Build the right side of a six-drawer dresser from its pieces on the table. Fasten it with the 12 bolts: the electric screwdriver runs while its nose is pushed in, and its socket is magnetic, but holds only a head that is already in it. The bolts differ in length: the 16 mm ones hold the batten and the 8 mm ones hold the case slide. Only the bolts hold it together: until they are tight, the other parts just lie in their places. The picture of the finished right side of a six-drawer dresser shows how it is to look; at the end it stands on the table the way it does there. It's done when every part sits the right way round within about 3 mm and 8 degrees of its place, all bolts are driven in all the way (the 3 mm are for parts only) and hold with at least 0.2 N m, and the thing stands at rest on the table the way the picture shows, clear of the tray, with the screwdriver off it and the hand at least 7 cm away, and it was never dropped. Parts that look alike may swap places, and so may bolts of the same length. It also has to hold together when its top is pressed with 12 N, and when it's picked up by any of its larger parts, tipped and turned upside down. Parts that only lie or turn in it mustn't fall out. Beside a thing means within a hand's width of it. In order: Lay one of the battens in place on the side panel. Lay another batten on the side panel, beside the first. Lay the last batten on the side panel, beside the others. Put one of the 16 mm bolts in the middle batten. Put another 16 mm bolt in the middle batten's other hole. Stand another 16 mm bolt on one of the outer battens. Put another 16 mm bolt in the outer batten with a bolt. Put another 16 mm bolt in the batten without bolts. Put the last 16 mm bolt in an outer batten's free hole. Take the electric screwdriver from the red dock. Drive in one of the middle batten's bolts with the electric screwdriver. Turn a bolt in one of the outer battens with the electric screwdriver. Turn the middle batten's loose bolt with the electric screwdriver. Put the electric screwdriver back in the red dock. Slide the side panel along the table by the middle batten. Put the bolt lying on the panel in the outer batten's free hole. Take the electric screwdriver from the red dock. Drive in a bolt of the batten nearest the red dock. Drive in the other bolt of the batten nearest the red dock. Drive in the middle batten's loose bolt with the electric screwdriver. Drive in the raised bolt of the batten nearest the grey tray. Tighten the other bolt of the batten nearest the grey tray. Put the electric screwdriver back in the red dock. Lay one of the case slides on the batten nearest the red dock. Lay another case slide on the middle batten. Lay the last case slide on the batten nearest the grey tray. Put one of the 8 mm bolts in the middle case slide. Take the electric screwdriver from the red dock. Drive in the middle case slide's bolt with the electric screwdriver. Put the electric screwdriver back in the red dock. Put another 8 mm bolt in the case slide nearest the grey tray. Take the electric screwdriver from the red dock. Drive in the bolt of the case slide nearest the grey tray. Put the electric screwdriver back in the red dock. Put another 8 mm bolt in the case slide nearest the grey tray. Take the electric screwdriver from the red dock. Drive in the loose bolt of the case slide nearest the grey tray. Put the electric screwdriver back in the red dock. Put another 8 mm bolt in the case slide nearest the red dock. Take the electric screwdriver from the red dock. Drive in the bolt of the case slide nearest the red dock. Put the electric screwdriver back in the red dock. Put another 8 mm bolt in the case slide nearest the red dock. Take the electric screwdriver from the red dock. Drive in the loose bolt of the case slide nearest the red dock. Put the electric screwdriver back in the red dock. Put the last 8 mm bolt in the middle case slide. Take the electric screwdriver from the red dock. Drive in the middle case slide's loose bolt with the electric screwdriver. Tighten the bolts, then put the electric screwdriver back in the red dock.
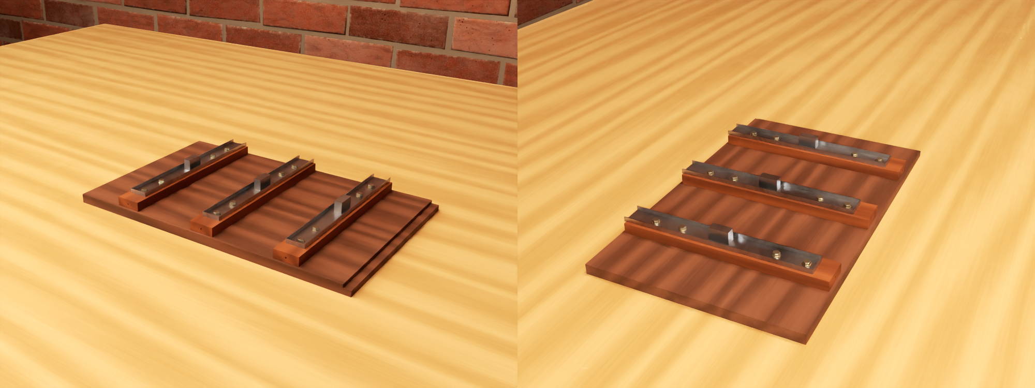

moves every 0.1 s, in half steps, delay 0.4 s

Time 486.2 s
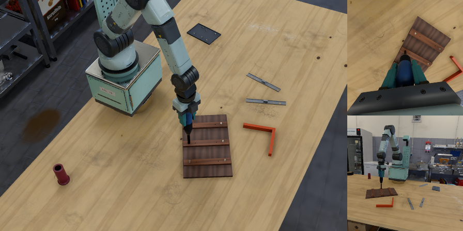C550 R494825516500600500577501564036e464695542

hold
hold
hold
hold
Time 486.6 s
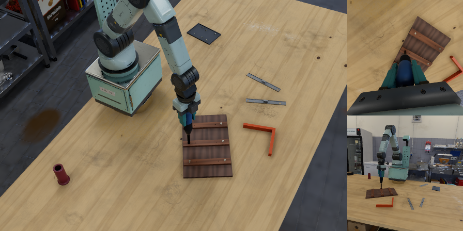C550 R494825516500600500577501564036e466695543

hold
hold
hold
hold
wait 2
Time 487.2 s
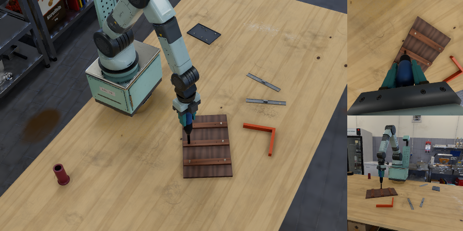C550 R494825516500600500577501564036e466695543

hold
hold
hold
hold
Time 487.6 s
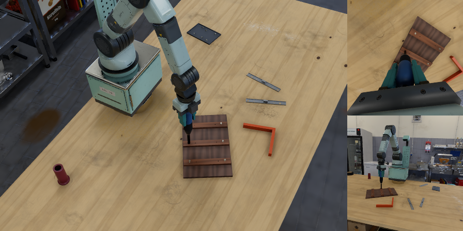C550 R494825516500600500577501564036e466695543

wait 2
R501504502
R502500504496500502500
R504500509493500503500
R509500520485500507500
